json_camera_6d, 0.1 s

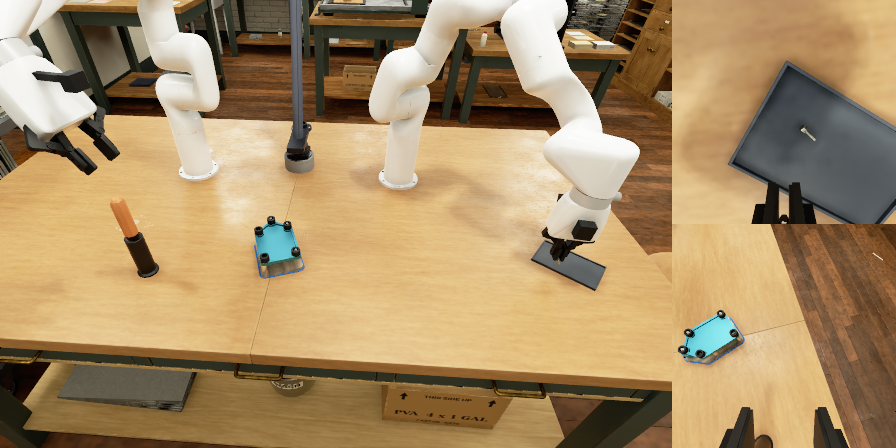R -400 -117 612, 54 75 39, -33 61 -72, 40. L 533 61 882, 0 76 65, 98 14 -16, 6. Camera 1427, 1 -77 -64
{"right": {"position": [-0.400, -0.117, 0.612], "rotation": [0.777, -0.263, -0.571, -0.326, 0.608, -0.724], "gripper": 0.040}, "left": {"position": [0.533, 0.061, 0.882], "rotation": [0.207, -0.638, 0.741, 0.978, 0.137, -0.156], "gripper": 0.006}}

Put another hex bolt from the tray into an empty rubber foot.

{"right": {"position": [-0.400, -0.117, 0.612], "rotation": [0.778, -0.263, -0.571, -0.326, 0.608, -0.724], "gripper": 0.040}, "left": {"position": [0.499, 0.046, 0.871], "rotation": [0.537, -0.550, 0.640, 0.844, 0.348, -0.409], "gripper": 0.006}}
